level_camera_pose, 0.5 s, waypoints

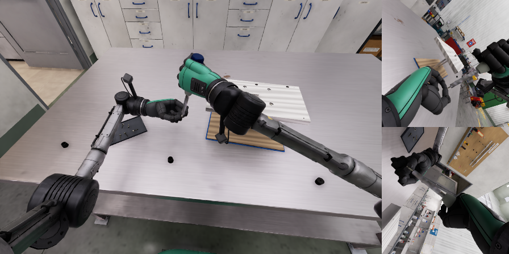R 10 236 423, 11 9 99, -99 -10 12, 0, tips 35 64 102, 20 38 67, 5 37 67, -9 33 63, -22 31 60. L -32 374 362, 65 3 -76, -75 -13 -65, 0, tips 18 -41 105, 19 -54 107, 6 -45 63, -10 -43 56, -22 -41 51. Base. Head 6 39. Camera 490, -1 75 66, 100 2 0
R503559356511509599401490512000t500500500i500500500m500500500r500500500l500500500 L492593340565503424425487435000t500500500i500500500m500500500r500500500l500500500 B500500500 E500500

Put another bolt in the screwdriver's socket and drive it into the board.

R500558356496506600401490496000t499501499i500507491m500508493r498511491l499510488 Lt500496498i501504498l500500501
